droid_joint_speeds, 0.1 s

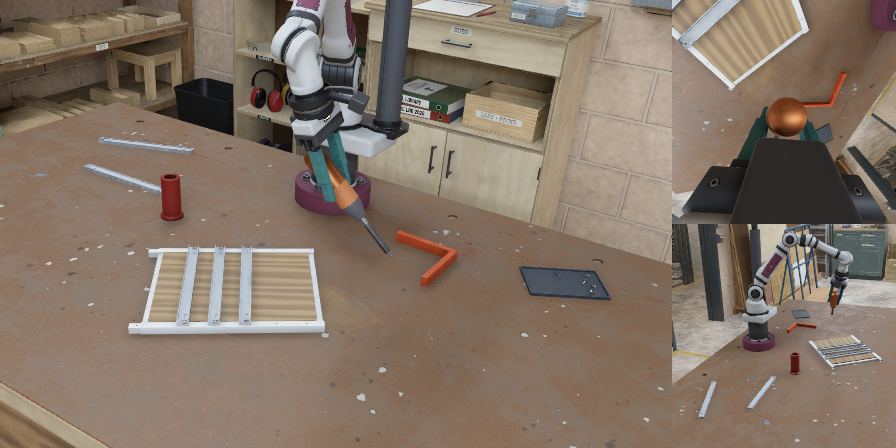R joints -22 29 87 -10 89 81, 342 208 213, -26 20 -95, -96 -1 26, 37. Camera 1260 738 690, -77 -44 -46, -52 85 6

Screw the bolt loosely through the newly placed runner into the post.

[0.07, -0.16, 0.19, -0.70, 0.07, 0.87, 1.00]
